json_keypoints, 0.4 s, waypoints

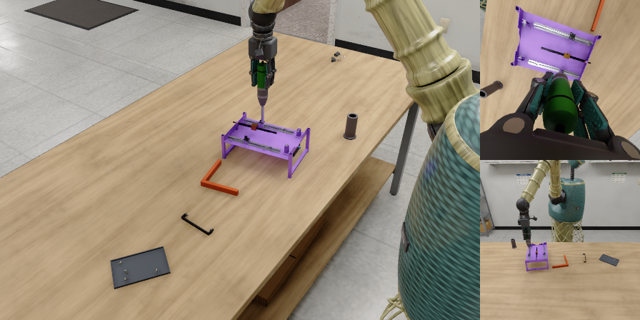R 561 -677 263, 0 -1 -100, 95 -33 0, 35. Base. Camera 414 646 946, 14 -78 -61, -99 -15 -3
{"arm": {"points": [561.3, -676.0, 382.6, 535.3, -668.3, 262.5, 587.4, -686.3, 262.7]}, "base": [0.0, 0.0, 0.000]}

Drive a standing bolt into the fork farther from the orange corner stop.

{"arm": {"points": [561.4, -677.2, 378.9, 539.5, -670.1, 258.9, 582.4, -684.6, 258.8]}}
